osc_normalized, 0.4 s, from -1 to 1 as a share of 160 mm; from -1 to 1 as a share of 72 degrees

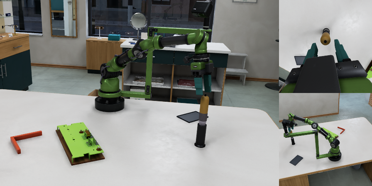R 371 480 249, 13 16 -98, 79 -62 0, 52. Camera 1586 345 612, -95 -10 -31, -12 99 4

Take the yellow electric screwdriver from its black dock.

[0.039, 0.052, -0.264, 0.000, 0.000, 0.000, -0.03]
